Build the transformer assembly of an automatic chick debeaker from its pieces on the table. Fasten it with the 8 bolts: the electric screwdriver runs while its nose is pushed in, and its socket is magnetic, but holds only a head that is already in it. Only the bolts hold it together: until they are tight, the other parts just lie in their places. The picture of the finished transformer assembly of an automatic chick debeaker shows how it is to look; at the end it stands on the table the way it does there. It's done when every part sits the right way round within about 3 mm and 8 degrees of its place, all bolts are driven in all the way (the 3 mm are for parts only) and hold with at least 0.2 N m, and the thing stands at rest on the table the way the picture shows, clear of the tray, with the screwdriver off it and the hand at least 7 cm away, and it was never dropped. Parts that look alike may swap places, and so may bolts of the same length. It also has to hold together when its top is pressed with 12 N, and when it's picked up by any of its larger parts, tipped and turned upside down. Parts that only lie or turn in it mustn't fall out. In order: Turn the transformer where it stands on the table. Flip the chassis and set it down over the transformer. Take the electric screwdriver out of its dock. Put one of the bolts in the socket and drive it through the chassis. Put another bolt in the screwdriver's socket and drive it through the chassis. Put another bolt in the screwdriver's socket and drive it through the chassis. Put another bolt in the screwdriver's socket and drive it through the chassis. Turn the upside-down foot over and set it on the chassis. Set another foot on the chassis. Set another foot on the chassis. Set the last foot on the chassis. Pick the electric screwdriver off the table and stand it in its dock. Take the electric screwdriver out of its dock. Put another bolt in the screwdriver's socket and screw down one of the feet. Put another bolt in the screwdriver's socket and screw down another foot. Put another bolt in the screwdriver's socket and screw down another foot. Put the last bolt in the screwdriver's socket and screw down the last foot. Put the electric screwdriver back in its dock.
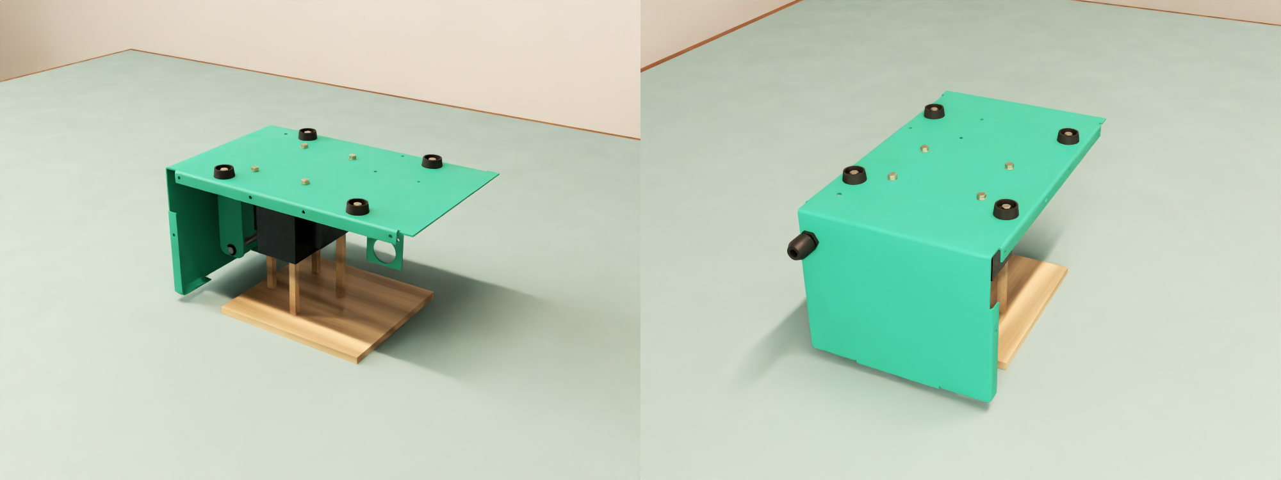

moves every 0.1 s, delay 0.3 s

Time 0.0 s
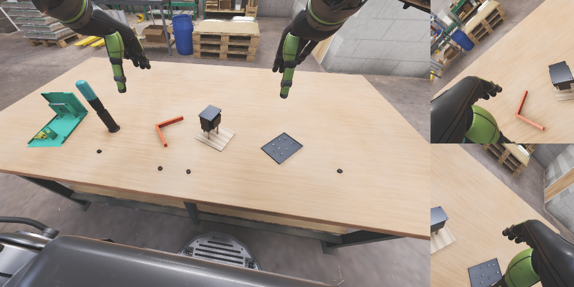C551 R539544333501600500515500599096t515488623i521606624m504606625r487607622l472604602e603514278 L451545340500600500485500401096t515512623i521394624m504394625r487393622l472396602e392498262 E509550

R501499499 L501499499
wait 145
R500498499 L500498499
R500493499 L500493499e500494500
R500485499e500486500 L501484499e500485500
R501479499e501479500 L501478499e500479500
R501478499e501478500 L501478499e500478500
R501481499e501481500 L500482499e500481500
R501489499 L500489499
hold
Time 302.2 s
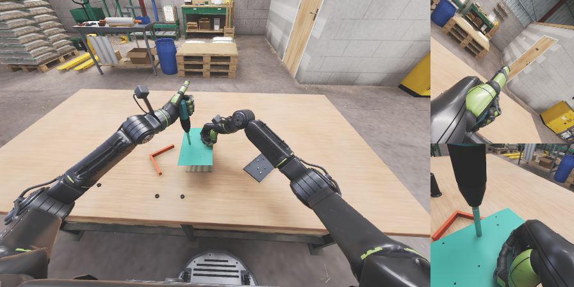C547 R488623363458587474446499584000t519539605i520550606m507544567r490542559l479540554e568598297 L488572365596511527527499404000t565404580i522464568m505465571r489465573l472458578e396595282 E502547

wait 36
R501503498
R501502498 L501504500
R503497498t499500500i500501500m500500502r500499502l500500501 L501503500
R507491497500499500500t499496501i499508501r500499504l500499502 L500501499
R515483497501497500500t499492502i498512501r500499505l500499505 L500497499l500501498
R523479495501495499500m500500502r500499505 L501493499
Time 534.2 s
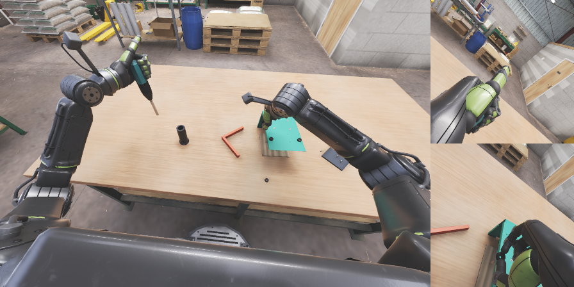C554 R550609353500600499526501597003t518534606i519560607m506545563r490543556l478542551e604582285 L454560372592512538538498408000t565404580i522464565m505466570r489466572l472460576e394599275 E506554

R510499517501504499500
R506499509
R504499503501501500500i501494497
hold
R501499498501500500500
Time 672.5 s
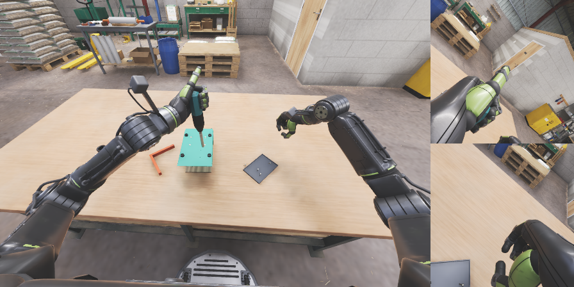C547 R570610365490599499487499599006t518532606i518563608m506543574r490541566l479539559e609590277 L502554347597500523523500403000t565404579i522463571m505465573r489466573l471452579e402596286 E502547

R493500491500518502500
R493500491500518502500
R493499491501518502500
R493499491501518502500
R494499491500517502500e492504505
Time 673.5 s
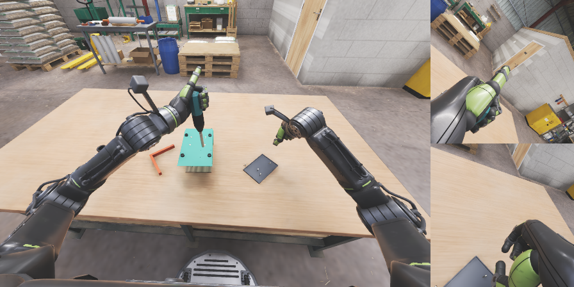C547 R563612357484598511553500585006t518532606i518563608m506543574r490541566l479539559e603598278 L502554347597500523523500403000t565404579i522463571m505465573r489466573l471452579e402596286 E502547

R493501492501517501500
R492502492502517501500e488502508
R491504493502516502500e502486512
R492506493502516502500e517463518
R495513492501518501500e518457519
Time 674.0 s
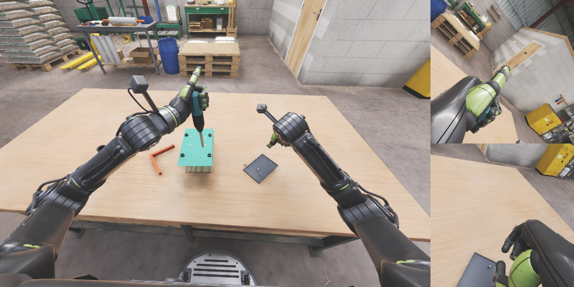C547 R559613353486597519578499562006t518532606i518563608m506543574r490541566l479539559e595602281 L502554347597500523523500403000t565404579i522463571m505465573r489466573l471452579e402596286 E502547

R496520491501518501500e508466517
R494527491502518501500e497480514
R493531492502519501500e490491512
R493533492502518501500e485499511
R493534492502517501500e483505509
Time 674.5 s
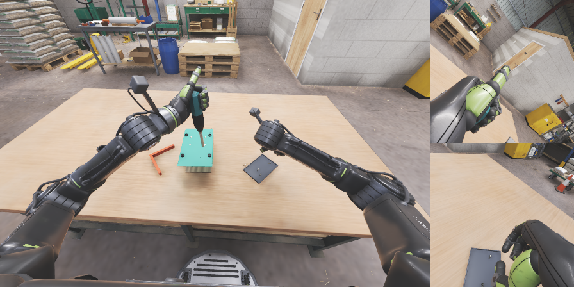C547 R555619349491596527594499534006t518532606i518563608m506543574r490541566l479539559e599588289 L502554347597500523523500403000t565404579i522463571m505465573r489466573l471452579e402596286 E502547

R493530492502516501500e483508506
R495525493502513500500
R496518495501509500500e488508502
R497511496501506500500
R499504498
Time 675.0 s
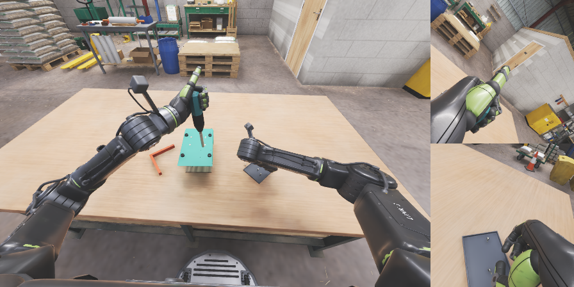C547 R552637346500595532600500501006t518532606i518563608m506543574r490541566l479539559e592587294 L502554347597500523523500403000t565404579i522463571m505465573r489466573l471452579e402596286 E502547

hold
R501499499
hold
R500499499
hold
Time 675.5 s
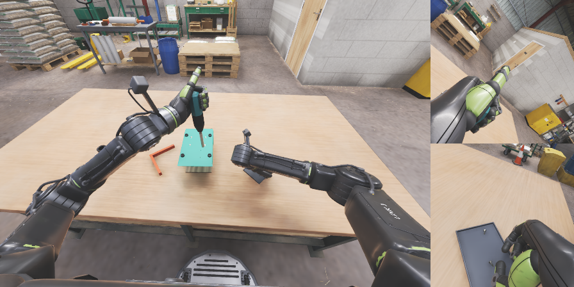C547 R551643344504594533600499491006t518532606i518563608m506543574r490541566l479539559e589591294 L502554347597500523523500403000t565404579i522463571m505465573r489466573l471452579e403596286 E502547

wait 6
R500500499
R500502500
R500506500
R500509501
R501511502
R500512502
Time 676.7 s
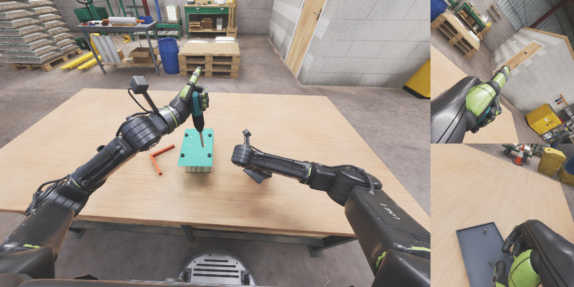C547 R551644345503594533600499491006t518532606i518563608m506543574r490541566l479539559e589591294 L502554347597500523523500403000t565404579i522463571m505465573r489466573l471452579e402596286 E502547

R500512501500500501500
R500509500e497501501
R500506500
R500503500
R500501499
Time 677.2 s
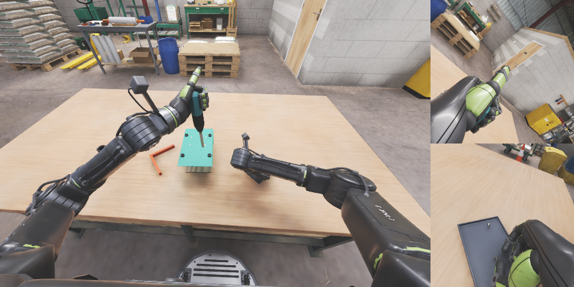C547 R551651346503594533600500491006t518532606i518563608m506543574r490541566l479539559e587593293 L502554347597500523523500403000t565404579i522463571m505465573r489466573l471452579e402596286 E502547

hold
hold
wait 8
R500501499
R500503499
R500504499
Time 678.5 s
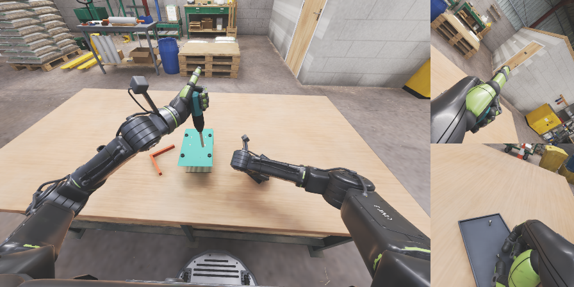C547 R551653346503594533600500491006t518532606i518563608m506543574r490541566l479539559e587593293 L502554347597500523523500403000t565404579i522463571m505465573r489466573l471452579e402596286 E502547

R500504499
R500503499
R500502499t499504501i500496501
R500501499
Rt500504500i501495500
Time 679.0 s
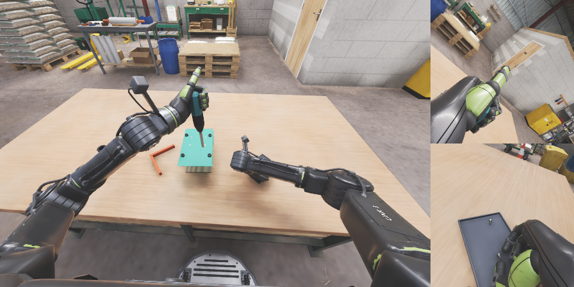C547 R551654346503594534600500491006t518532606i518563607m506543574r490541566l479539559e586594293 L502554347597500523523500403000t565404579i522463571m505465573r489466573l471452579e403596286 E502547

R501501498i501495500
Ri500495500
R501500499t500501500i500495500
Rt499497500i500496500
Rt500499500i500499500
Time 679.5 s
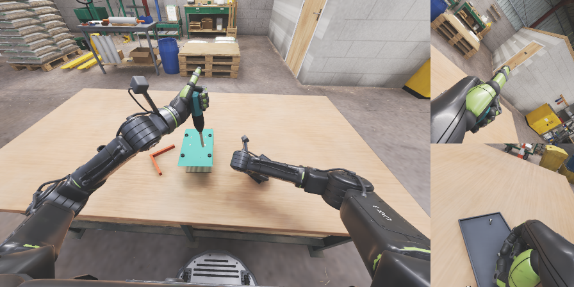C547 R551654346503594533600500491000t518536606i519556608m506543574r490541566l479539559e586594293 L502555347597500523523500403000t565404579i522463571m505465573r489466573l471452579e403596286 E502547

Rt500503499i500497499m500500498r500500498l500501498
R500501499i501497498m500500497r500500497l500500497
Rt500504499m500500497
Rt500503499i500498499m500500497r500500497l500500498
Rm500500497r500500497l501501498
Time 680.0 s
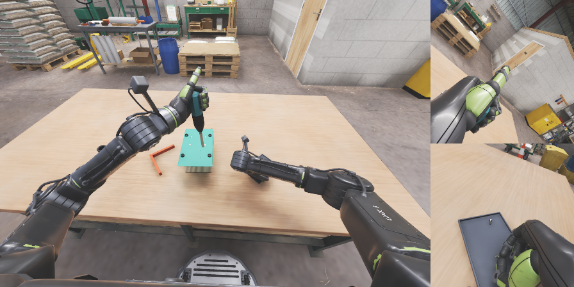C547 R551654346503594533600500491000t518537605i519552607m506543573r490541564l479539558e586594293 L502554347597500523523500403000t565404579i522463571m505465573r489466573l471452579e403596286 E502547

Ri500497499m500500497l501501498
Rm500500497r500500497l500501498
Rm500500497l500500498
Rm500500497r500501497l500500498
Rl500501498
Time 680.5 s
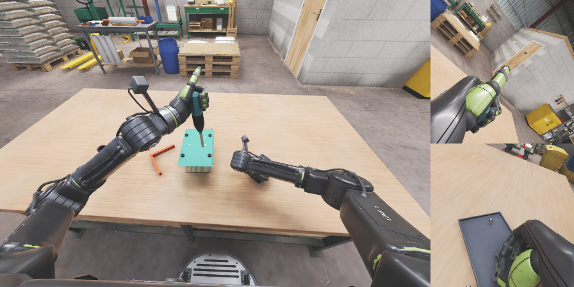C547 R551654346503594533600500491000t518538605i519551607m506543568r490541560l480540555e586594293 L502554347597500523523500403000t565404579i522463571m505465573r489466573l471452579e403596286 E502547

Rm500501498
Rr500501499e478563457
hold
R509501494t500501500i500499500
R505499496m500500501r500500501l500500501
R501496500m500500502r500500502e502494505
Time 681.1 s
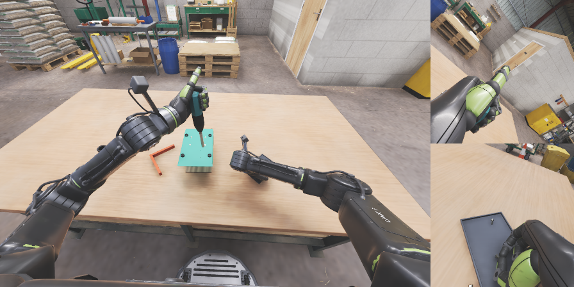C547 R549653347501594534600501494000t518538605i519551607m506544564r490542557l479541552e584600290 L502554347597500523523500403000t565404579i522463571m505465573r489466573l471452579e402596286 E502547

R500494500t500502499i500498499l500499502e506488510
R500491500t500503499m500500502e509481515
R500488499r500499501e511476517
R501487499e509478515
R502489499e506483510
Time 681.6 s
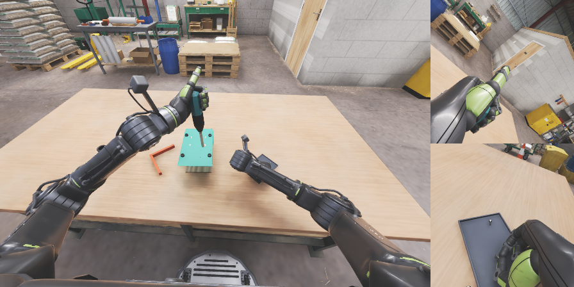C547 R551653346503594533600500491000t518538606i519551607m506544565r490542558l479541553e582607284 L502554347597500523523500403000t565404579i522463571m505465573r489466573l471452579e402596286 E502547

R501491499
R500493499e502491505
R500496499
hold
hold
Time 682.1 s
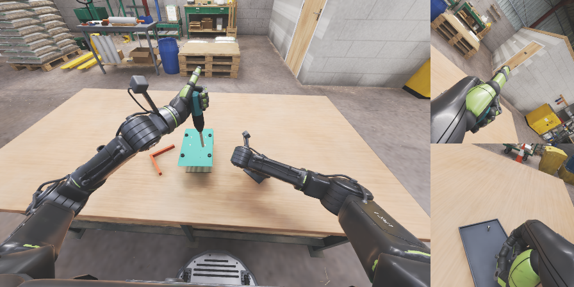C547 R551647346503594534600500491000t518539606i519551608m506544566r490541559l479540554e586598290 L502554347597500523523500403000t565404579i522463571m505465573r489466573l471452579e402596286 E502547

hold
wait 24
R500498499500499500500
R500497499500496500500
R499495499500492500500
R499493498501489500500
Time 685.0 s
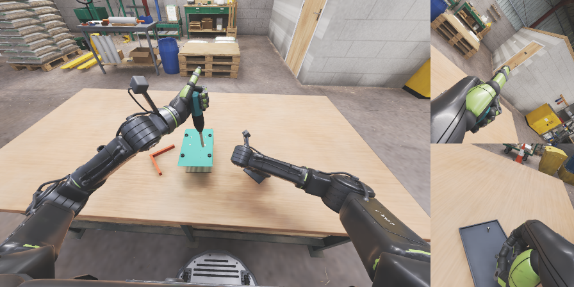C547 R551647346503594533600500491000t518539606i519551608m506544566r490541559l479540554e587596291 L502554347597500523523500403000t565404579i522463571m505465573r489466573l471452579e402596286 E502547

R499491498501486500500
R498490499500483500500
R497489500500482500500
R497489500501482500500e517487497
R498490499501482500500
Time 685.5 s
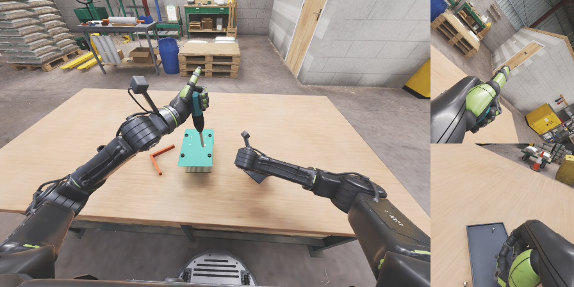C547 R550644346496594534599500511000t518539606i519551608m506544566r490541559l479540554e591594290 L502554347597500523523500403000t565404579i522463571m505465573r489466573l471452579e402596286 E502547

R498490499501481500500
R497490500500481501500t501502499
R497489500500482501500
R497488500501482501500
R497488500502482501500e517486492
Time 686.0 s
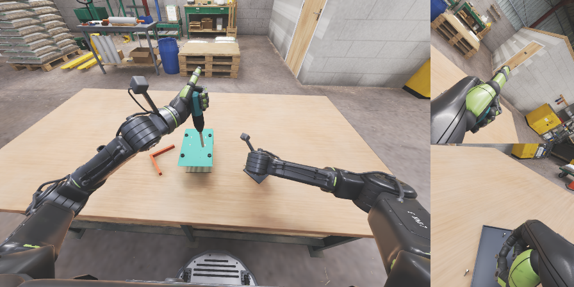C547 R548639346485594531589500545000t518539606i519551608m506544566r490541559l479540554e600588288 L502554347597500523523500403000t565404579i522463571m505465573r489466573l471452579e402596286 E502547

R497488500502482501500
R497487499502482502500t500502499
R496487499502482503500
R496486500502482503500
R495486500502482504500
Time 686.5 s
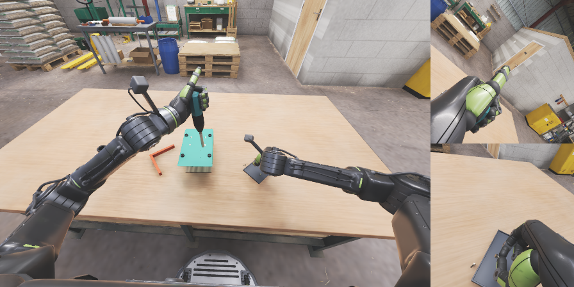C547 R546633346473593526569500573000t518539606i519551608m506544566r490541559l479540554e609581283 L502555347597500523523500403000t565404579i522463571m505465573r489466573l471452579e402596286 E502547

R495485500502482504500
R495485500502483505500
R495484500502484507500
R495484500502484509500e511487489
R494484499503485510500
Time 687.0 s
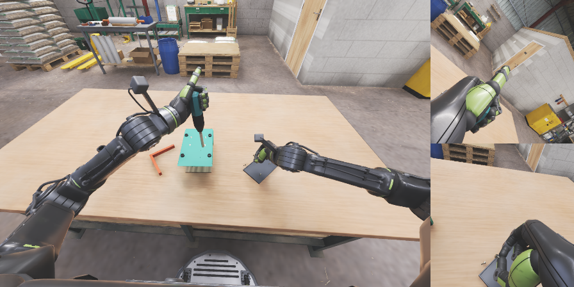C547 R543626346460590518541500591000t518539606i519551608m506544566r490541559l479540554e617576277 L502555347597500523523500403000t565404579i522463571m505465573r489466573l471452579e402596286 E502547

R493483500503486511500
R493483500502487512500
R493484500501489514500
R494485499501491515500
R494486499501493516500
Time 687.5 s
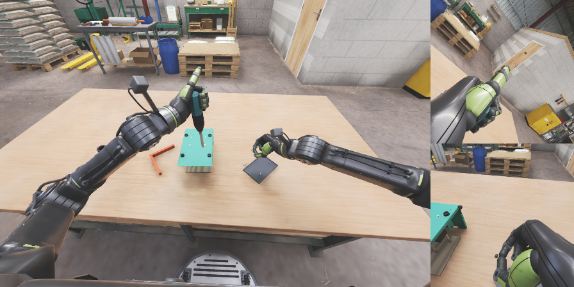C547 R539617347441580507513501599000t518539606i519551608m506544566r490541559l479540554e623570271 L502554347597500523523500403000t565404579i522463571m505465573r489466573l471452579e402596286 E502547

R494487499500494517500i501497498
R494489499500495517500 L502495499
R495489500500496516500 L504491499
R495490500499497516500 L508484499
R494491499499497518500 L513475499
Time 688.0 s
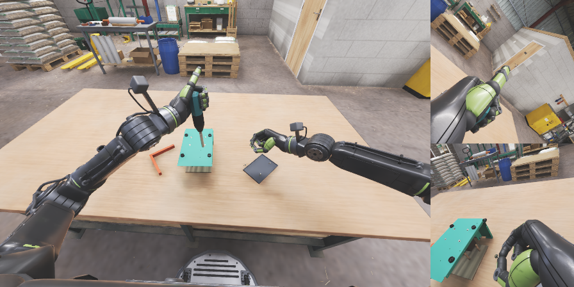C547 R535609346420560498498501600000t518539606i519551607m506544566r490541559l479540554e625566269 L502554347597500523523500403000t565404579i522463571m505465573r489466573l471452579e402596286 E502547

R494492498499498519500 L518467499
R495493498499499519500 L522461498e526477530
R496493499498499518500 L524457498
R496493499498499518500 L524457499e530469529
R495494498498499519500e480542490 L526460500500501501500
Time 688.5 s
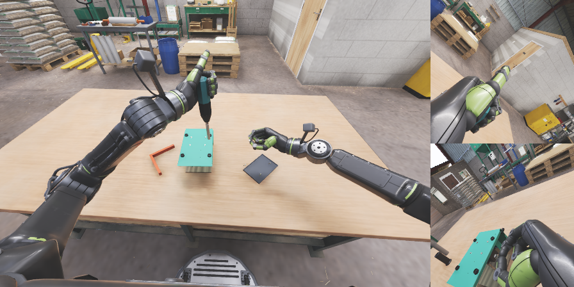C547 R532603347405531493493501600000t518539606i520551607m506544567r490541559l479540554e623579265 L509542347597500523523500403000t565404579i522463571m505465573r489466573l471452579e409592295 E502547

R494494498498499519500e474545488 L529464500500503501500
R494494499498500518500e471541489 L533470499499505502500
R495494499498500518500e470536491 L537476498499507503500
R495495498498499517500e470532492 L538482498500508503500e525474510
R496495499498499515500i500498499e471527493 L535487498500508502500e516473507
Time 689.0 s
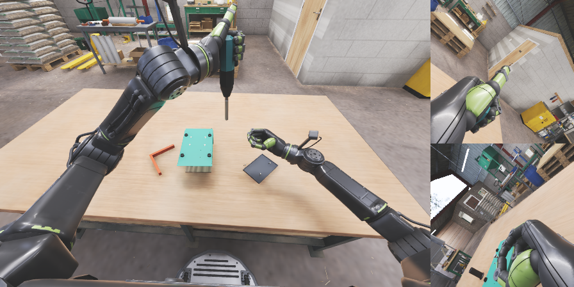C547 R529599346400496491491502600000t518539606i520551607m506544567r490541559l479540554e613600259 L524522347598500520520500402000t565404579i522463571m505465573r489466573l471452579e426576309 E502547

R496495499498500512500 L526491498499506502500
R496496499499500508500e482514497 L517494498499504502500e510488502
R497497499500500504500 L509496498
R498499499500500502500 L502497499500501501500
L499498499
